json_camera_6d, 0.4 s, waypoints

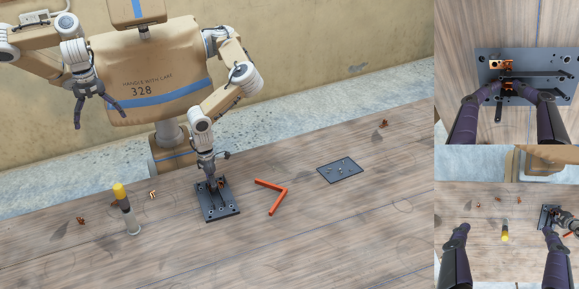R -375 -80 1225, 12 78 61, 95 -26 15, 126, tips 0 -74 146, 0 74 147. L -20 155 1436, 13 78 61, 29 56 -78, 15, tips 0 16 146, 0 -15 146. Base. Camera 1025, -12 -78 -61
{"right": {"position": [-0.375, -0.080, 1.225], "rotation": [-0.276, -0.565, 0.778, 0.954, -0.260, 0.150], "gripper": 0.126, "thumb": [0.000, -0.074, 0.146], "index": [0.000, 0.074, 0.147]}, "left": {"position": [-0.020, 0.155, 1.436], "rotation": [0.948, -0.279, 0.155, 0.292, 0.560, -0.775], "gripper": 0.015, "thumb": [0.000, 0.016, 0.146], "index": [0.000, -0.015, 0.146]}, "base": [0.000, 0.000, 0.000]}

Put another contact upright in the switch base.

{"right": {"position": [-0.374, -0.080, 1.225], "rotation": [-0.276, -0.565, 0.778, 0.954, -0.260, 0.150], "gripper": 0.126, "thumb": [0.000, -0.074, 0.146], "index": [0.000, 0.074, 0.147]}, "left": {"position": [-0.021, 0.156, 1.437], "rotation": [0.946, -0.289, 0.147, 0.292, 0.560, -0.775], "gripper": 0.016, "thumb": [0.000, 0.018, 0.146], "index": [0.000, -0.016, 0.146]}, "base": [0.000, 0.000, 0.000]}
